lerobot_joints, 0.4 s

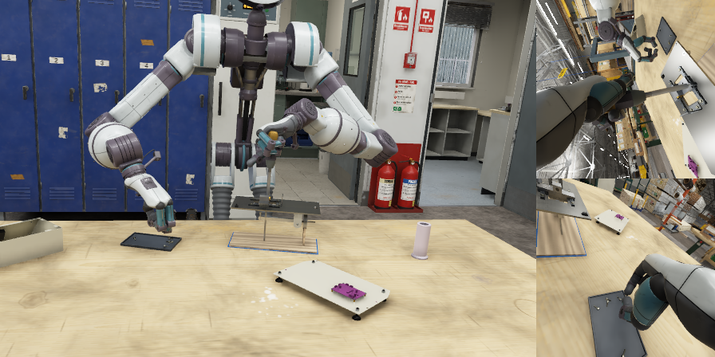R joints 32 45 -18 96 63 -62 -16, 669 -336 46, -6 11 -99, 85 52 0, 0, tips 24 46 133, 27 71 135, 9 55 93. L joints 48 35 -50 125 11 -46 -34, 674 -16 269, 91 3 -41, -6 99 -8, 0, tips 84 -118 98, 31 -40 85, 7 -41 73. Torso joints 518. Base. Camera 1966 -312 532, -95 20 -24, 19 98 6
{"right_j1.pos": 32.2, "right_j2.pos": 44.7, "right_j3.pos": -17.7, "right_j4.pos": 95.7, "right_j5.pos": 63.3, "right_j6.pos": -61.8, "right_j7.pos": -15.6, "right_grip.pos": 0, "right_thumb_x.pos": 24.2, "right_thumb_y.pos": 45.6, "right_thumb_z.pos": 133.0, "right_index_x.pos": 27.0, "right_index_y.pos": 71.0, "right_index_z.pos": 135.2, "right_middle_x.pos": 8.8, "right_middle_y.pos": 54.6, "right_middle_z.pos": 92.6, "left_j1.pos": 48.3, "left_j2.pos": 35.2, "left_j3.pos": -50.2, "left_j4.pos": 125.1, "left_j5.pos": 11.0, "left_j6.pos": -46.4, "left_j7.pos": -33.8, "left_grip.pos": 0, "left_thumb_x.pos": 84.1, "left_thumb_y.pos": -118.2, "left_thumb_z.pos": 97.6, "left_index_x.pos": 31.2, "left_index_y.pos": -40.3, "left_index_z.pos": 85.1, "left_middle_x.pos": 7.3, "left_middle_y.pos": -41.4, "left_middle_z.pos": 73.1, "t1.pos": 518.4, "forward.pos": 0.0, "left.pos": 0.0, "turn_left.pos": 0.0}

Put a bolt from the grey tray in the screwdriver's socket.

{"right_j1.pos": 32.1, "right_j2.pos": 44.7, "right_j3.pos": -17.7, "right_j4.pos": 95.7, "right_j5.pos": 63.3, "right_j6.pos": -61.8, "right_j7.pos": -15.6, "right_grip.pos": 0, "right_thumb_x.pos": 23.8, "right_thumb_y.pos": 45.6, "right_thumb_z.pos": 133.2, "right_index_x.pos": 26.9, "right_index_y.pos": 70.3, "right_index_z.pos": 135.0, "right_middle_x.pos": 8.8, "right_middle_y.pos": 54.6, "right_middle_z.pos": 92.0, "left_j1.pos": 48.4, "left_j2.pos": 35.2, "left_j3.pos": -50.3, "left_j4.pos": 125.2, "left_j5.pos": 11.3, "left_j6.pos": -46.6, "left_j7.pos": -33.7, "left_grip.pos": 0, "left_thumb_x.pos": 83.3, "left_thumb_y.pos": -118.1, "left_thumb_z.pos": 98.5, "left_index_x.pos": 31.9, "left_index_y.pos": -41.5, "left_index_z.pos": 79.1, "left_middle_x.pos": 7.6, "left_middle_y.pos": -46.5, "left_middle_z.pos": 68.8, "t1.pos": 518.5, "forward.pos": 0.0, "left.pos": 0.0, "turn_left.pos": 0.0}
